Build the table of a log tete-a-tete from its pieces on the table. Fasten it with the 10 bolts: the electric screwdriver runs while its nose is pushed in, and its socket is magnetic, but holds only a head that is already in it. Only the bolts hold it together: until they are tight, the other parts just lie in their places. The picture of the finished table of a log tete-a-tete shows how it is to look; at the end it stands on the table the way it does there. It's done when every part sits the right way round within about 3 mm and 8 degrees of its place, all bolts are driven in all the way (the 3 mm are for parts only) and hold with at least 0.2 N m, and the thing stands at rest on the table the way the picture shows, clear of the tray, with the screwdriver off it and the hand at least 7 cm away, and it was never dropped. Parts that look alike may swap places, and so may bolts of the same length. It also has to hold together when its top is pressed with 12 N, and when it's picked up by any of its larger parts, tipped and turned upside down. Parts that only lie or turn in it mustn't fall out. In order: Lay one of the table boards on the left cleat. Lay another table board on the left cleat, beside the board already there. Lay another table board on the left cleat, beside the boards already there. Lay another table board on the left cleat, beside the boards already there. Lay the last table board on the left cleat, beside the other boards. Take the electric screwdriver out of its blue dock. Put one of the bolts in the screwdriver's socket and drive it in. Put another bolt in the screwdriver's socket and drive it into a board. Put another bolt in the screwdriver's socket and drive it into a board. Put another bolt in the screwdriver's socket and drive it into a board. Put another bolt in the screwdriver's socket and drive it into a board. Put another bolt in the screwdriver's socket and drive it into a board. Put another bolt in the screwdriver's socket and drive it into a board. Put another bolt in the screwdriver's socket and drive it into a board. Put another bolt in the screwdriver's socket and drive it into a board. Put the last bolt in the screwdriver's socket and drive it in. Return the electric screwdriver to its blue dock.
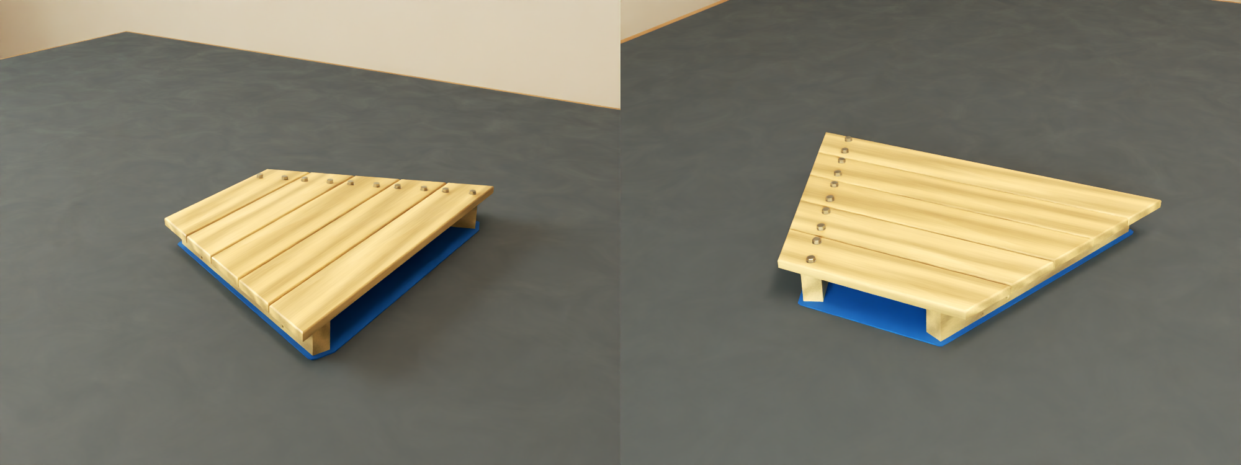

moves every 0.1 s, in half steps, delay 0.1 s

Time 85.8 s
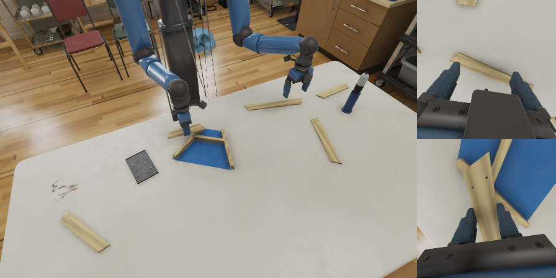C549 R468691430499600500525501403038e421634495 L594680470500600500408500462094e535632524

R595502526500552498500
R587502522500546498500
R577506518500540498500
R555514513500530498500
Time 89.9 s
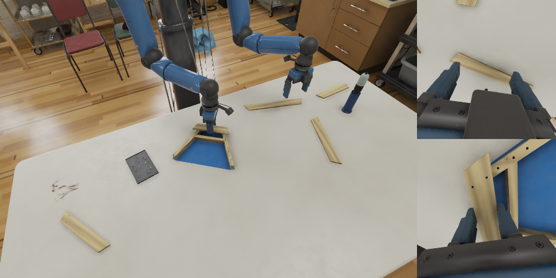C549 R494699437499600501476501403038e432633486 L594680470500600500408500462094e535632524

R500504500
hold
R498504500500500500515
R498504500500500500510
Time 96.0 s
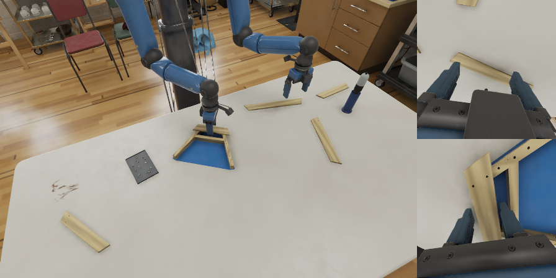C549 R494698437499600501476501403048e432633486 L594680470500600500408500462094e535632524

R498462500
R498464500
R500474500
R500484500
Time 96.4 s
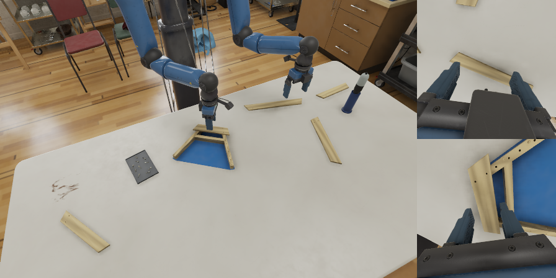C549 R494690437499600501476501403048e432633487 L594680470500600500408500462094e535632524

R500490500
hold
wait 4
B501500500
B506503499
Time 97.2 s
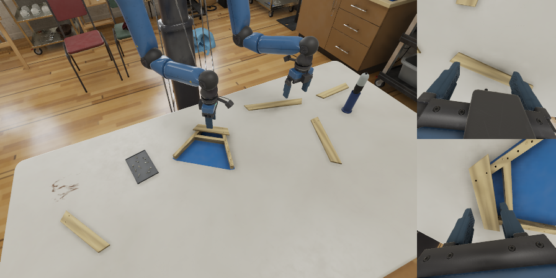C549 R494689437499600501476501403048e432633487 L594680470500600500408500462094e535632524

B514508499
B521512498
B523513498
B520510498
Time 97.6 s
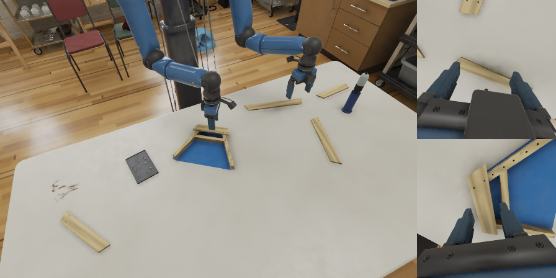C549 R498688434500600501476500403048e436633483 L597679466500600499407500462094e540632520

B511506499
hold
R490494508500500498500
hold
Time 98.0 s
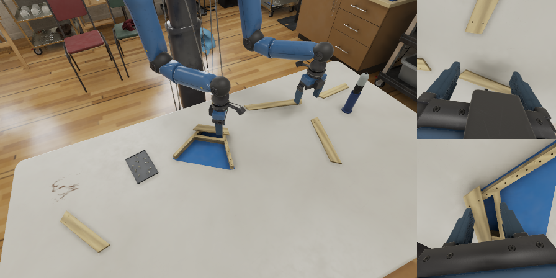C549 R504689428499600501476501403048e442633479 L604681461499600500407499463094e545632515

R500500500
hold
hold
hold
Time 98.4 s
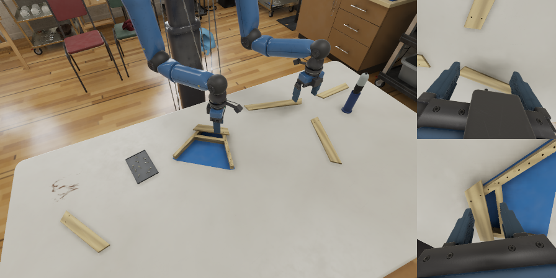C549 R502689429500600501476501403048e441633479 L602680462500600500407500463094e544632516

hold
hold
hold
hold
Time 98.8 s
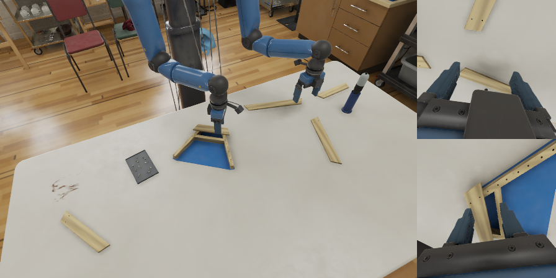C549 R503689429500600501476501403048e441633479 L603680462500600500407500463094e545632515

hold
hold
hold
hold
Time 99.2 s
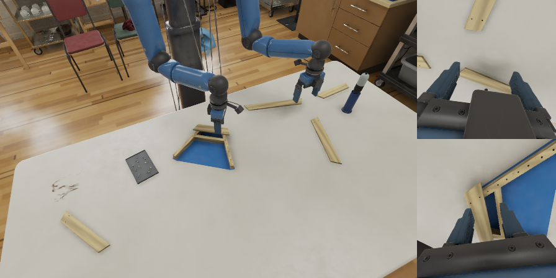C549 R503689429500600501476501403048e441633479 L603680462500600500407500463094e544632515

R494498498 L502498504500502500468
R486498493 L512500509500508500500
R471498485 L525504517500518500500
R453496476 L539506530500532500500
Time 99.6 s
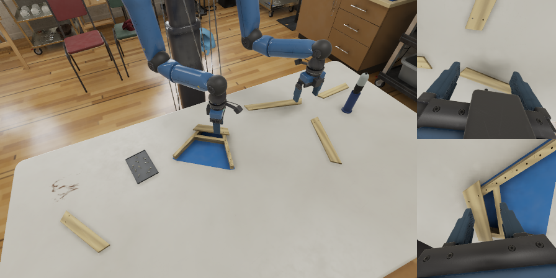C549 R501689428500600501476501403048e441633479 L604680463500600500406500465092e545632515

R436492469 L554508542500542500500
R424490463 L564508549500548500500
R416490460 L569510553500554500500
R414488458 L571510555500554498500
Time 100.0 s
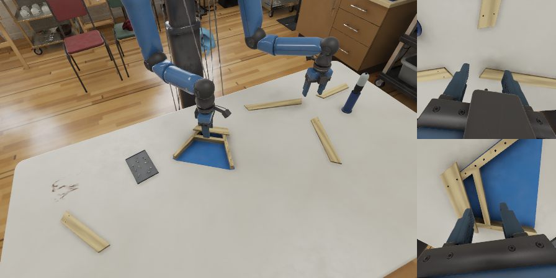C549 R486687420500600502476502403048e435634482 L617682473499600499400499500062e551631516

R414488456 L571512553500554498500
R412492454 L570512551500556498500
R412492454 L570512551500556498500
R414488456 L569510553502554500500
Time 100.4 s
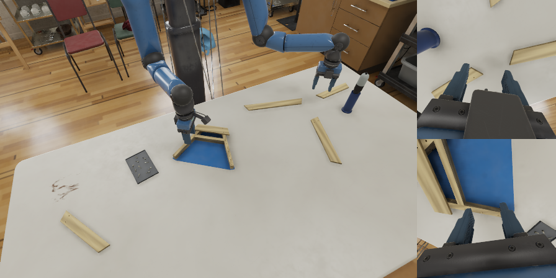C549 R469685412500600502476502403048e434634482 L631684483499600499407500537062e558629516

R414486458 L569510555502554500500
R412486458 L569510555500556498500
R412486458 L564510551500552498500
R412486458 L558510543500546498500
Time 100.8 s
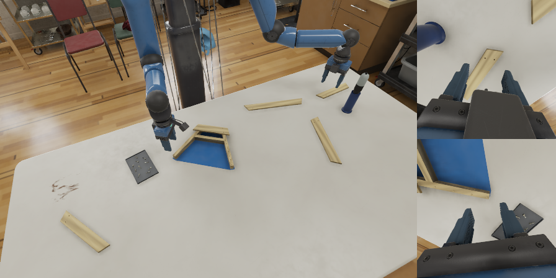C549 R449682402500600502476502403048e433634479 L647687496499600499431500572062e570625517

R418488460 L548506534500538498500
R428488465 L533504522500526498500
R443488471 L519502513500514500500
R461492480
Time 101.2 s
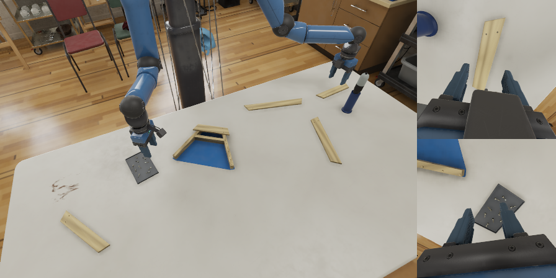C549 R432680393500600501476502403048e431633472 L657689503499600499454501589062e579620519

R479496487498500500500 L502498502
hold
R498498498
hold
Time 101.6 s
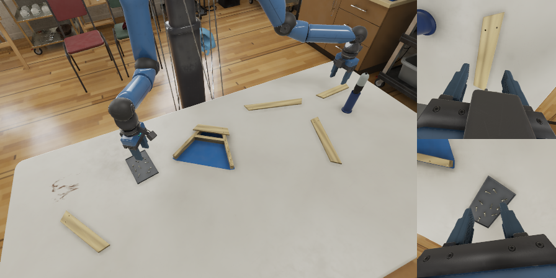C549 R426679390501600501476501403048e430632469 L658689504499600499456500590062e581619519

hold
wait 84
L500504500
L500514500
L502528498
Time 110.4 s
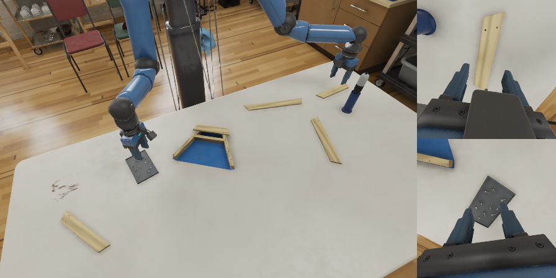C549 R426678390500600501476501403048e430632469 L658689504499600499456500590062e581619519

L504542498
L502548498502500498500
L502550498
L502542498
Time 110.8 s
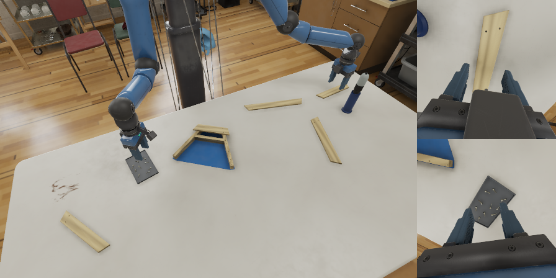C549 R426678390500600501476501403048e430632469 L659698504499600500456500590062e583617518

L500532500
L500520500
L500510500
L500504500
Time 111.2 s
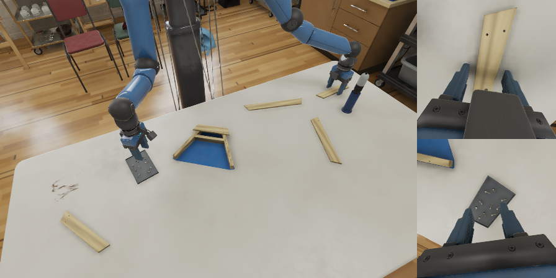C549 R426678390500600501476501403048e430632469 L659706503500600500456500590062e587614517

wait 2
L500500500500500500460
L500500502500500500460
L500498502500500500460
hold
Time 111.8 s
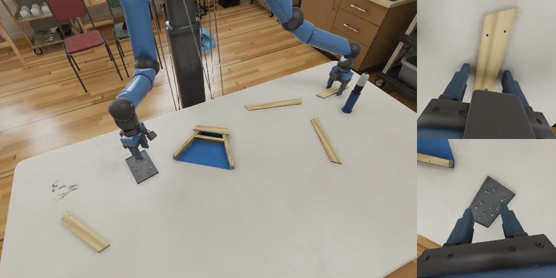C549 R426678390500600501476501403048e430632469 L659706504500600500456500590062e587614517

L500500500500500500460
L500500500500500500460
hold
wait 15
L500494500
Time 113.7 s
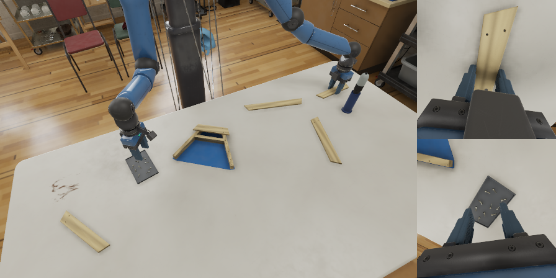C549 R426678390500600501476501403048e430632469 L659706504500600500456500590038e587614517

L500484500
L498472498
L498462498
L500456500
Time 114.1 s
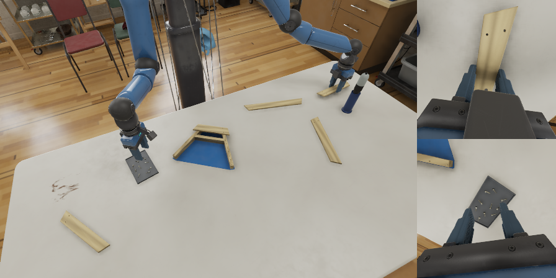C549 R426678390500600501476501403048e430632469 L659702503500600500456500590038e585616517

L500458502
L500470502
L500484502
L500494500
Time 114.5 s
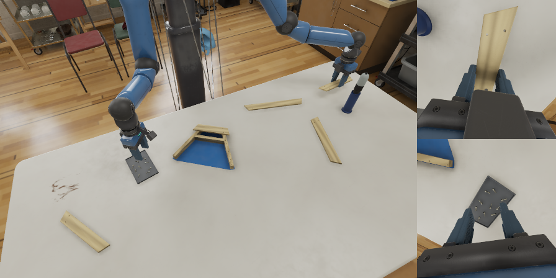C549 R426678390500600501476501403048e430632469 L659694504500600500456500590038e582618518

hold
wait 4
B500499500
B500493500
B501484500
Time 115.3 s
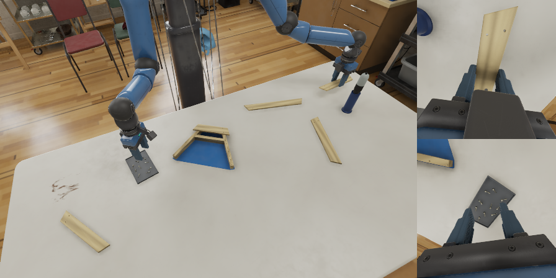C549 R426678390500600501476501403048e430632469 L659694503500600500456500590038e582618518

B501475500
B500467500
B499459499
B500452499
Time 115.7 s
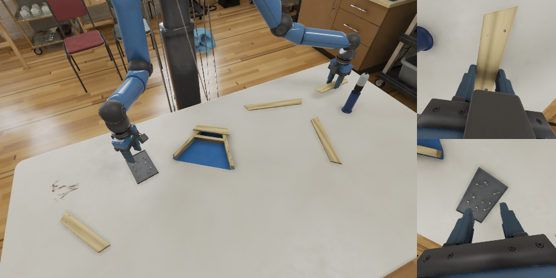C549 R417678386500600501476501403048e420632465 L650694500500600500456500590038e572618514

B500447500
B500443500
B500440499
B501439499
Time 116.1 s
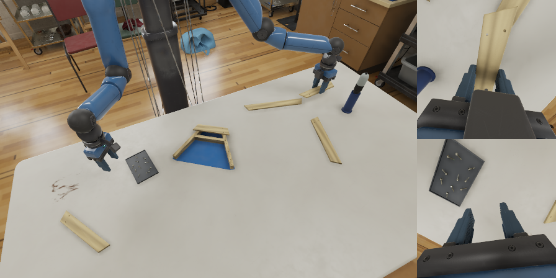C549 R395678378500600501475501403048e399632456 L628694490500600500456500590038e551618505

B500439500
B500441500
B500444500
B500448499
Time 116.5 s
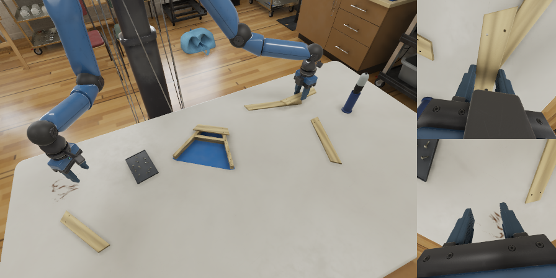C549 R369679367500600501475501403048e373632446 L602693480500600500456500590038e525618495

B500453499
B500461500
B500468500
B500476500
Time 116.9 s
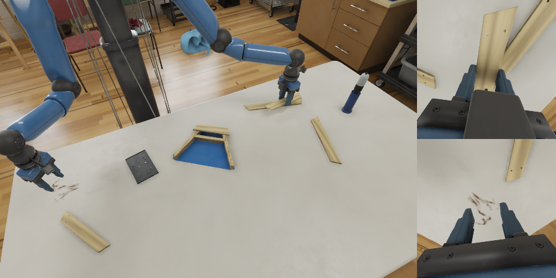C549 R349679359501600501475501403048e354632438 L583693471500600500456500590038e506618487

B501485500
hold
hold
hold
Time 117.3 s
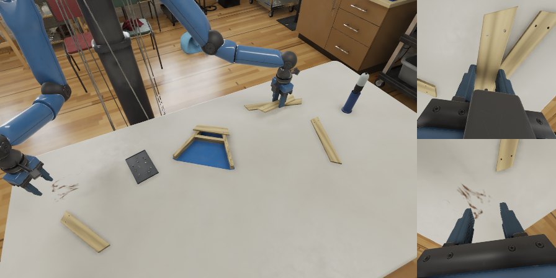C549 R342679356501600501475501403048e347632435 L576693468500600500456500590038e499618484

hold
hold
hold
hold
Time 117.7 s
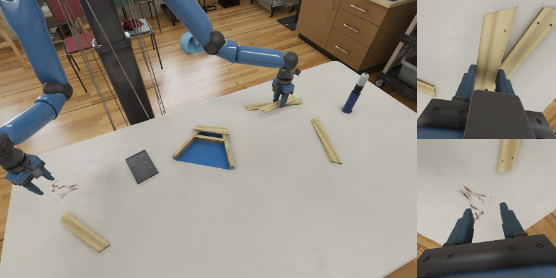C549 R343678357500600501475501403048e347632435 L577694469500600500456500590038e500618484

hold
hold
hold
hold
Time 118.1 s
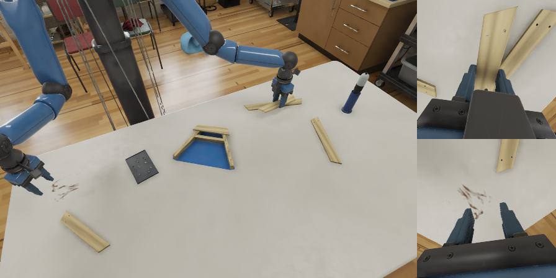C549 R343679357500600501475501403048e347632435 L576694469500600500456500590038e499618484

hold
hold
hold
hold
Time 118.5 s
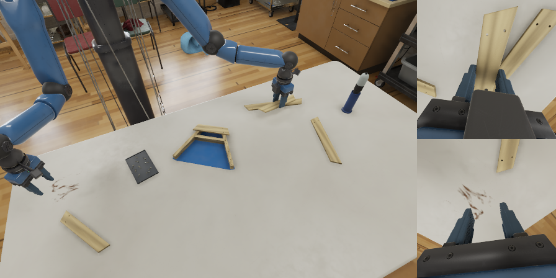C549 R343679357500600501475501403048e347632435 L576693469500600500456500590038e499618484

hold
L496500498500496500500
L486500493500490500500
L471498487500480500500
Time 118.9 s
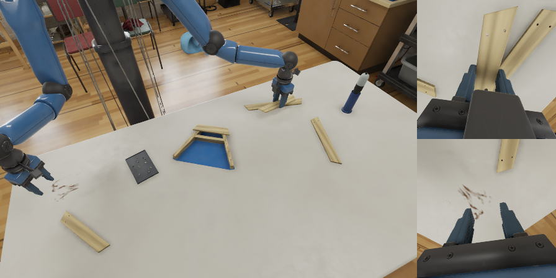C549 R343678357500600501475501403048e347632435 L576694469500600500455500589038e499618484

L457496480500468500500
L443498471500456500500
L434498465500448500500
L430498463500444500500
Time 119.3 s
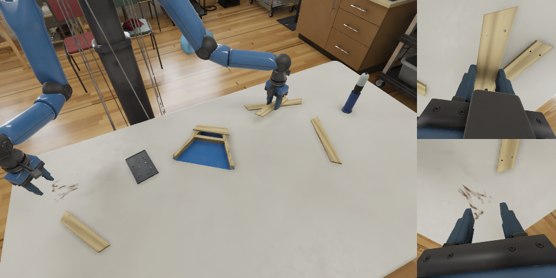C549 R343678357500600501475501403048e347632435 L567693464500600500435500576038e490624483

L426500463500444500500
L426500465498444502500
L428500465498444502500
L430500465500442500500
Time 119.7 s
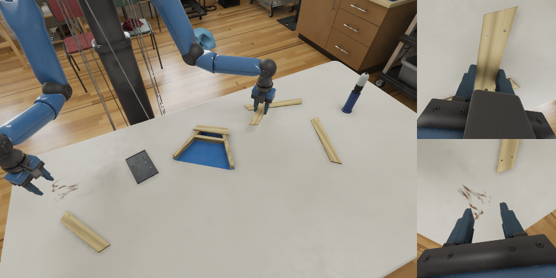C549 R343678357500600501475501403048e347632435 L551693456500600500409500542038e476629484

L430500463500442500500
L430498461498444502500
L430496463498444502500
L430496463500444500500
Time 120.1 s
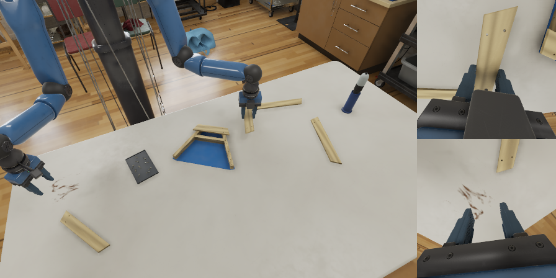C549 R343678357500600501475501403048e347632435 L535693447500600500400500499038e465632485

L428496461500442500500
L428498463500442502500
L428498463498444502500
L430498463498444500500
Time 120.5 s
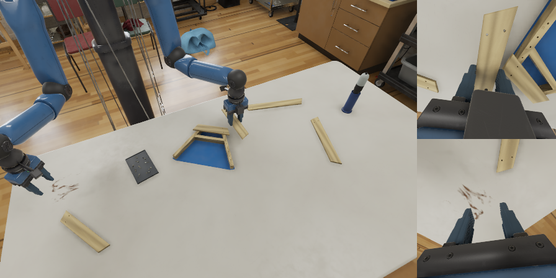C549 R343678357500600501475501403048e347632435 L519692439500600501410500456038e456634488

L430500463500442500500
L430500465500442502500
L430500467498444500500
L434502469498446500500
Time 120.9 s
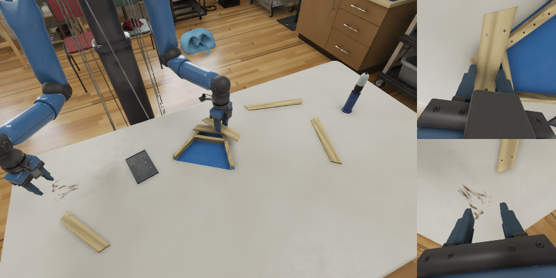C549 R343678357500600501475501403048e347632435 L504692430500600501438501422038e451634491

L441506471498452502500
L453510476498462502500
L467518486500476500500
L482520491500486500500
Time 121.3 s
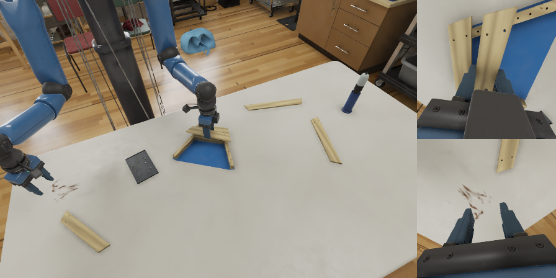C549 R343678357500600501475501403048e347632435 L490693424500600500470500405038e449634493

L494516496
L500508500
L502502500
hold
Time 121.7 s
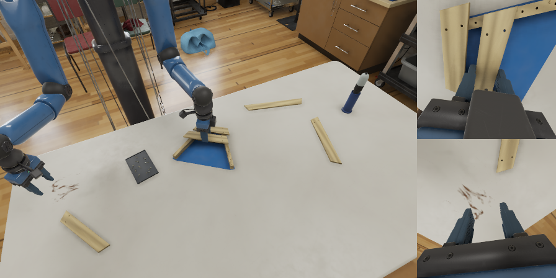C549 R343678357500600501475501403048e347632435 L488697423500600500476500403038e449634493

hold
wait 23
L502500502
L506500504
L510502506
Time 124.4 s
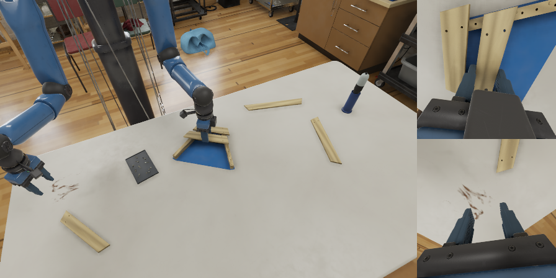C549 R343678357500600501475501403048e347632435 L489697423500600500476500403038e449634493

L512504505500498502500
L510506504
L506508502500500500500
L502506500
